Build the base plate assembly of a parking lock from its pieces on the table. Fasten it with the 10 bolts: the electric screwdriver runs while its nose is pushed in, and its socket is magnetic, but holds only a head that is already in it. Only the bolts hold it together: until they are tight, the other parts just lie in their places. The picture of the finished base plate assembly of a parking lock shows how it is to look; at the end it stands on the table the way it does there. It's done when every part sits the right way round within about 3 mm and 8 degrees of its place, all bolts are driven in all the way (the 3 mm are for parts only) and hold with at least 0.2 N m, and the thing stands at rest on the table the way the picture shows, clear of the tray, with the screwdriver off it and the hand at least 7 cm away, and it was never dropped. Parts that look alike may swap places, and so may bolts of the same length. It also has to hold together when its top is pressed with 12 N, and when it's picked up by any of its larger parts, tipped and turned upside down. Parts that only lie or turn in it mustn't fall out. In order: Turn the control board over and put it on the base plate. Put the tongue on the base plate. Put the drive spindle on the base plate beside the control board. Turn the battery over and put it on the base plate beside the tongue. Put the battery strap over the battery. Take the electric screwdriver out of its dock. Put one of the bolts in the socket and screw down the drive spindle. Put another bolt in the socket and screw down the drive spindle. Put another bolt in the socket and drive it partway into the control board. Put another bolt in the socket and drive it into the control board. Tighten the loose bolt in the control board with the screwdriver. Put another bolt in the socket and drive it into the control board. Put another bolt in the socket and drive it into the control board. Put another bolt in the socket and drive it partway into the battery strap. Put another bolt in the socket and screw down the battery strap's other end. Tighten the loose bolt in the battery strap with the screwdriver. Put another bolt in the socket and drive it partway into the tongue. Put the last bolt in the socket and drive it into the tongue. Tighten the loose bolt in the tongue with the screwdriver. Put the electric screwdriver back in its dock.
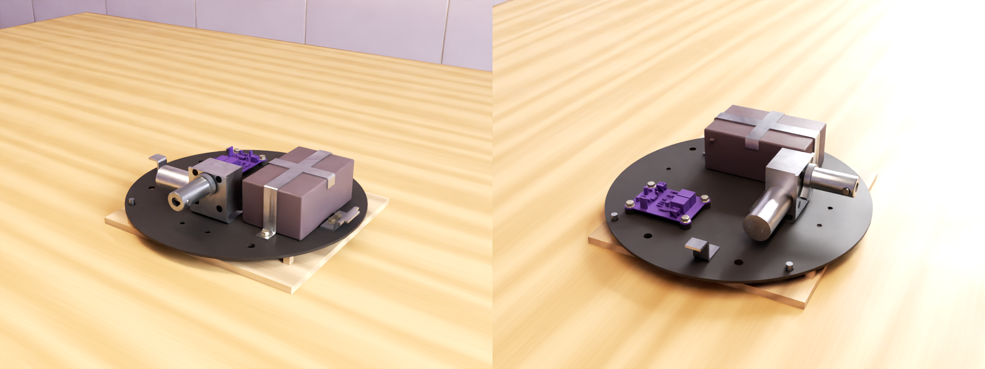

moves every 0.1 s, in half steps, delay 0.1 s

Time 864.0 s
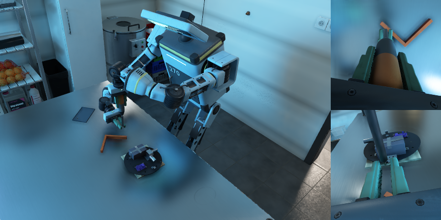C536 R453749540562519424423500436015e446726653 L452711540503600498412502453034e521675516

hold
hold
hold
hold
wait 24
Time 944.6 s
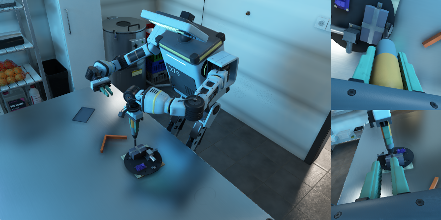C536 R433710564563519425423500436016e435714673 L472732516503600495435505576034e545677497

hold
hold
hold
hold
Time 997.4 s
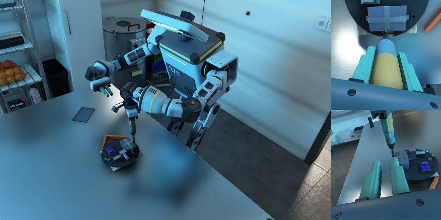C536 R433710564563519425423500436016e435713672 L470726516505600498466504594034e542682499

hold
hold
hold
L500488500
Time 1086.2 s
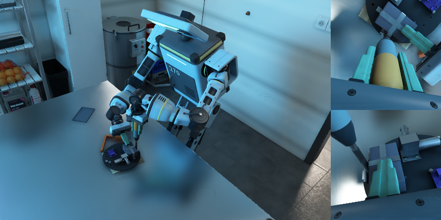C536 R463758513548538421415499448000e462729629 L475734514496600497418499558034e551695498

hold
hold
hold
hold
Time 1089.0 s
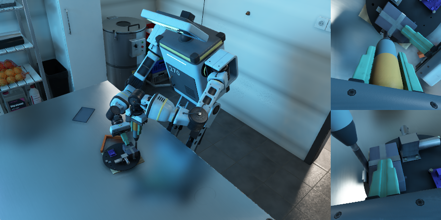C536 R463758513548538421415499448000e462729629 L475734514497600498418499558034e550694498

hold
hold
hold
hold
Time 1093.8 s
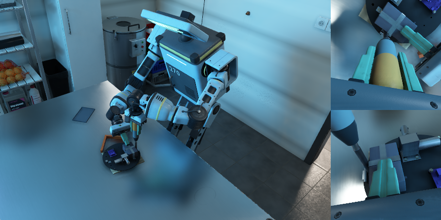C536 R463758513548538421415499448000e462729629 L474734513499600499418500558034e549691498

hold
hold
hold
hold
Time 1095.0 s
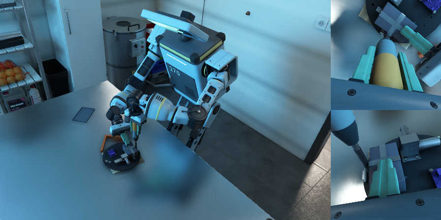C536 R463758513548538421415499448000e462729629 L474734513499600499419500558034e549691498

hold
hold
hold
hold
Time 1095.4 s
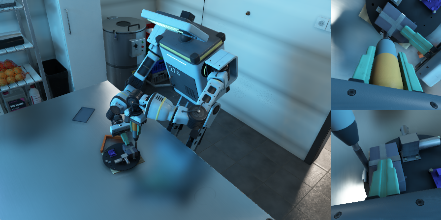C536 R463758513548538421415499448000e462729629 L474734513499600499418500558034e549691498

hold
hold
hold
hold
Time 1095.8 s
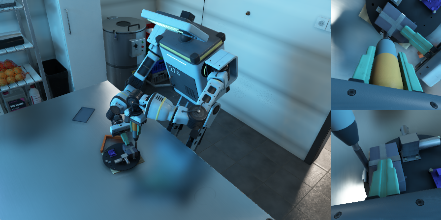C536 R463758513548538421415499448000e462729629 L474734513499600499418500558034e549691498

hold
hold
hold
hold
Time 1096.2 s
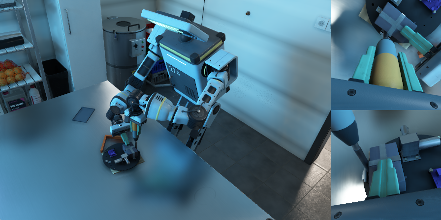C536 R463758513548538421415499448000e462729629 L474734513499600499418500558034e549691498

hold
hold
hold
hold
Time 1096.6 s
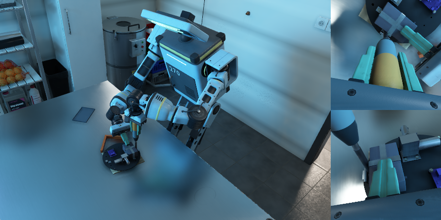C536 R463758513548538421415499448000e462729629 L474734513499600499419500558034e549691498

hold
hold
hold
hold
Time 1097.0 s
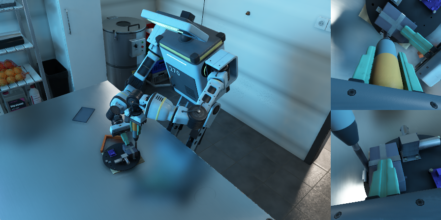C536 R463758513548538421415499448000e462729629 L474734513499600499419500558034e549691498

hold
hold
hold
hold
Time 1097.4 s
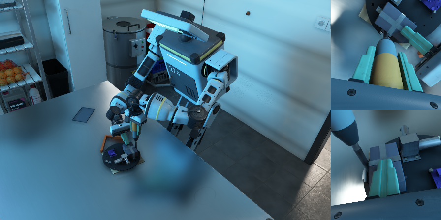C536 R463758513548538421415499448000e462729629 L474734513499600499419500558034e549691498

hold
hold
hold
hold
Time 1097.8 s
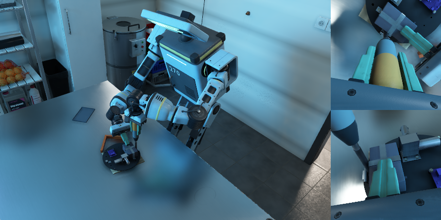C536 R463758513548538421415499448000e462729629 L474734513499600499418500558034e549691498

hold
hold
hold
hold
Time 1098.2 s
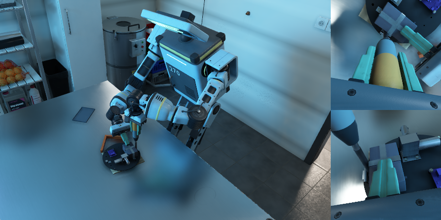C536 R463758513548538421415499448000e462729629 L474734513499600499418500558034e549691498

hold
hold
hold
hold
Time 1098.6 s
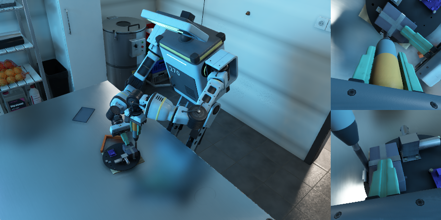C536 R463758513548538421415499448000e462729629 L474734513499600499418500558034e549691498

hold
L498482497501500502500
hold
L500482497502500503500
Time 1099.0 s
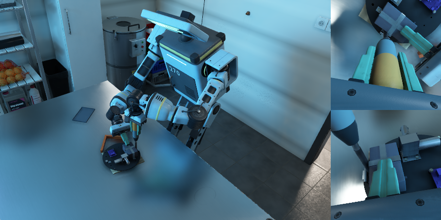C536 R463758513548538421415499448000e462729629 L474734513499600499419500558034e549691497

L500484497
L500486497501500504500
L500486497501500504500
hold
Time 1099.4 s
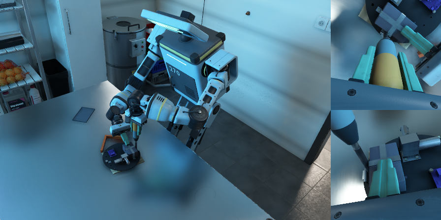C536 R463758513548538421415499448000e462729629 L475734513498600500419498558034e550691497

L499488498
hold
hold
hold
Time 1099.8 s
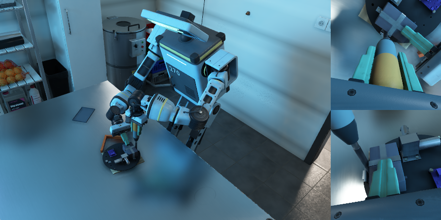C536 R463758513548538421415499448000e462729629 L475734513497600500419498558034e551692497

hold
hold
hold
hold
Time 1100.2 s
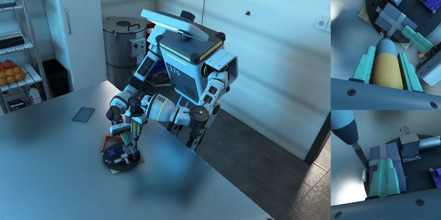C536 R463758513548538421415499448000e462729629 L475734513497600500419498558034e551692497

hold
hold
hold
hold
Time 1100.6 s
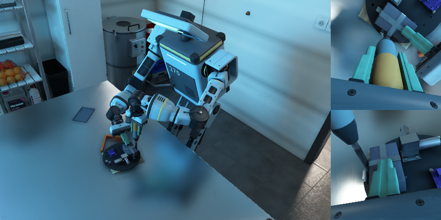C536 R463758513548538421415499448000e462729629 L475734513497600500419498558034e551692497

hold
hold
hold
hold
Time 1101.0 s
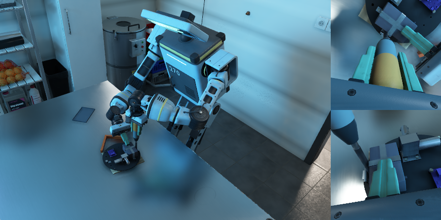C536 R463758513548538421415499448000e462729629 L475734513497600500419498558034e551692497

L500488497502500503500
hold
L500486497504500505500
L500486497
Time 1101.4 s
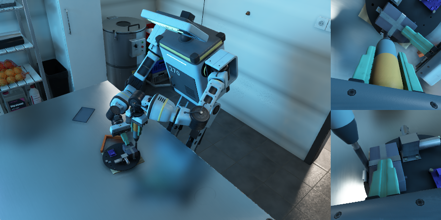C536 R463758513548538421415499448000e462729629 L475734512496600501419497558034e552692497

L500486497504500505500
L500486497504500505500
hold
hold
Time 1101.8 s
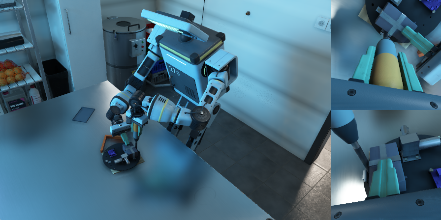C536 R463758513548538421415499448000e462729629 L475734512496600502419496558034e552692496

hold
hold
hold
hold
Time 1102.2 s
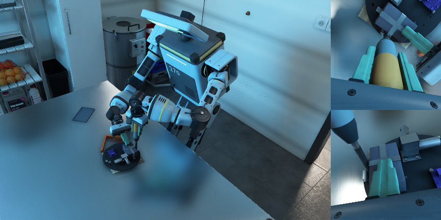C536 R463758513548538421415499448000e462729629 L475734512496600502419495558034e553692496

hold
hold
hold
hold
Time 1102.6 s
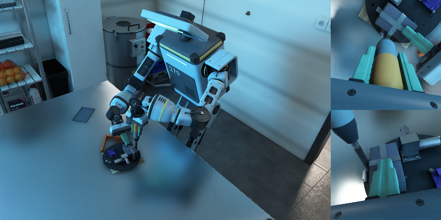C536 R463758513548538421415499448000e462729629 L475734512496600502419495558034e553692496

hold
hold
hold
hold
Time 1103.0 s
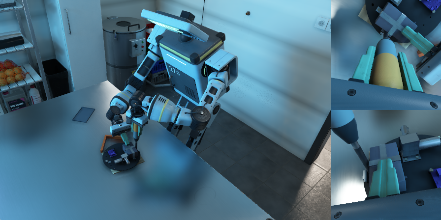C536 R463758513548538421415499448000e462729629 L475734512496600502419495558034e553692496

hold
hold
hold
hold
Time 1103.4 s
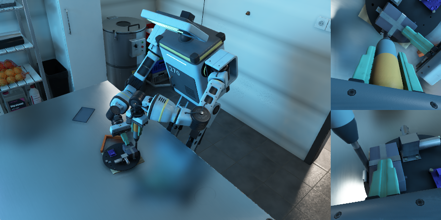C536 R463758513548538421415499448000e462729629 L475734512496600502419495558034e553692496

hold
hold
hold
hold
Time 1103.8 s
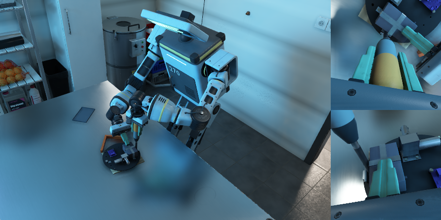C536 R463758513548538421415499448000e462729629 L475734512496600502419495558034e553692496

hold
hold
hold
hold
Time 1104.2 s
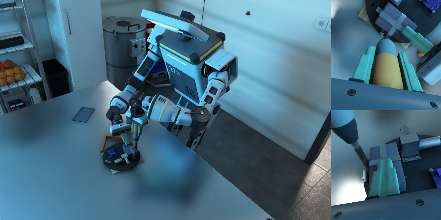C536 R463758513548538421415499448000e462729629 L475734512496600502419495558034e553692496

hold
hold
hold
hold
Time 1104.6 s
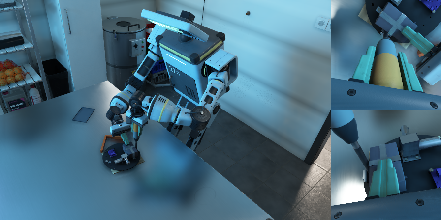C536 R463758513548538421415499448000e462729629 L475734512496600502419495558034e553692496

hold
hold
hold
hold
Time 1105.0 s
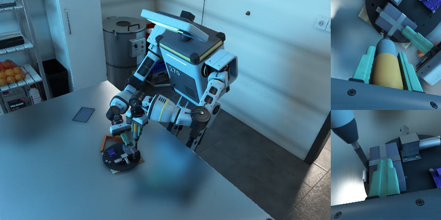C536 R463758513548538421415499448000e462729629 L475734512496600502419495558034e553692496

hold
hold
hold
hold
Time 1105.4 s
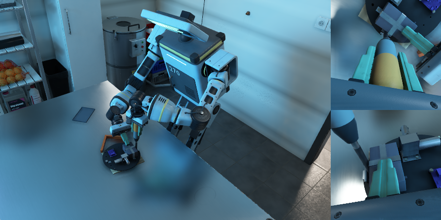C536 R463758513548538421415499448000e462729629 L475734512496600502419495558034e553692496

hold
hold
hold
hold
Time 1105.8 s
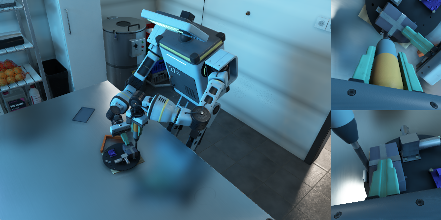C536 R463758513548538421415499448000e462729629 L475734512496600502419495558034e553692496

hold
hold
hold
hold
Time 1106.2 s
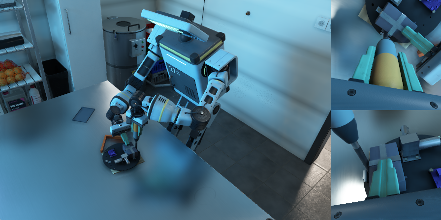C536 R463758513548538421415499448000e462729629 L475734512496600502419495558034e553692496

hold
hold
hold
L498486501500498503500
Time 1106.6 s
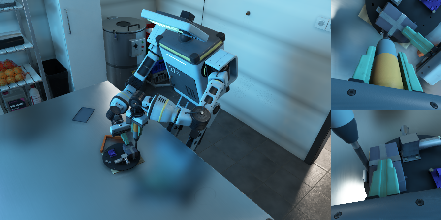C536 R463758513548538421415499448000e462729629 L475734512496600502419495558034e553692496

L497486502
L496486501500500503500
L496486501
L497486502498500501500
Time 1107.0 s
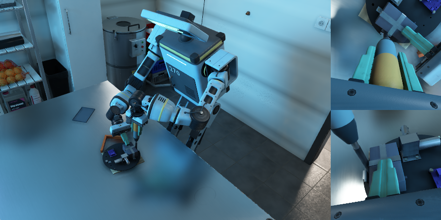C536 R463758513548538421415499448000e462729629 L475734512496600501418497558034e552692496

L497486502
L497486502498500501500
L497486502498500501500
hold
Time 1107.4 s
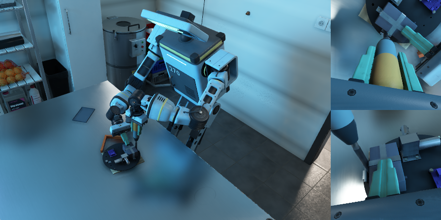C536 R463758513548538421415499448000e462729629 L475734513497600499418498558034e551692497

L498486501
hold
hold
hold
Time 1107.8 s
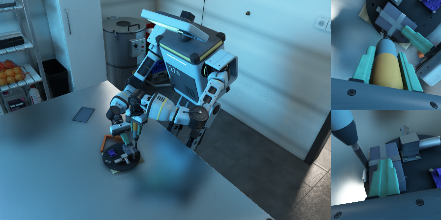C536 R463758513548538421415499448000e462729629 L475734513497600498418499558034e551692497

hold
hold
hold
hold
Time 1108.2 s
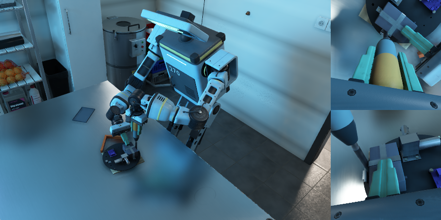C536 R463758513548538421415499448000e462729629 L475734513497600498418499558034e551692497

hold
hold
hold
hold
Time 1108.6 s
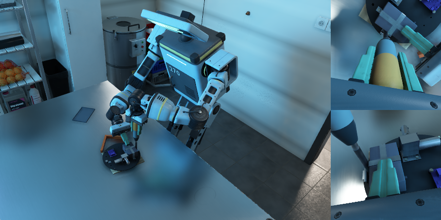C536 R463758513548538421415499448000e462729629 L475734513497600498418499558034e551692497

hold
hold
R502540509
R502544509
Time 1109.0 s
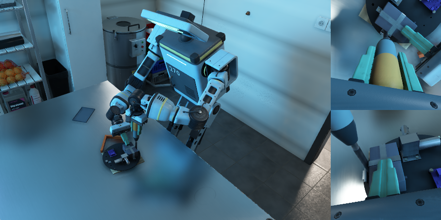C536 R463758513548538421415499448000e462729629 L475734513497600498418499558034e551692497

R502548509
R502550509
hold
R500552510
